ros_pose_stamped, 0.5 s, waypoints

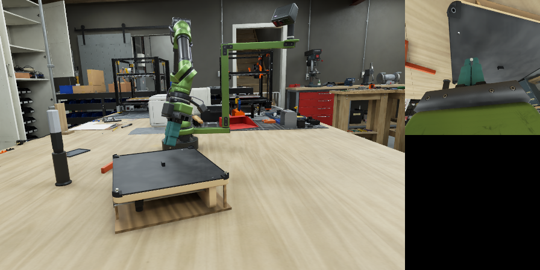R 375 17 122, 23 -25 -94, 74 68 0, 6. Camera 1141 149 301, -98 -4 -20, -3 100 -3
pose: {position: {x: 0.3745, y: 0.0166, z: 0.1222}, orientation: {x: 0.397, y: 0.901, z: -0.068, w: 0.160}}
gripper: {position: 0.0062}

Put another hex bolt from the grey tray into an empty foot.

pose: {position: {x: 0.3479, y: 0.0503, z: 0.1247}, orientation: {x: 0.271, y: 0.957, z: 0.037, w: -0.100}}
gripper: {position: 0.0002}
